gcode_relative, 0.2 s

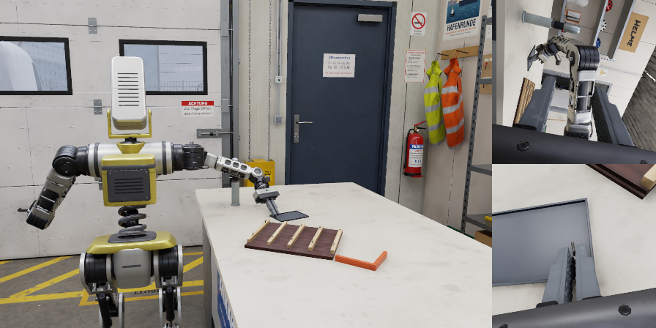R 179 -593 779, -65 -28 -70, -39 92 0, 6. L 399 73 971, 0 -100 0, 0 0 100, 40. Base. Camera -1454 -124 1301, 96 -20 -17, -20 -98 0

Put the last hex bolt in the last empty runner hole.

T1 G91 G1 X0.0 Y0.0 Z0.0 A0.1 B-0.3 C0.0 S11.0
